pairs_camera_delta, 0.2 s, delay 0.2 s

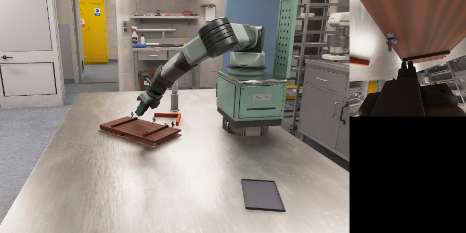R -153 -19 1347, -51 62 60, -61 23 -76, 6. Camera 443, 0 -96 -29

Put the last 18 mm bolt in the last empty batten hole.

position x=-3 y=+6 z=+6 rotation rx=+0.5 ry=-0.3 rz=+0.6 grip=-3
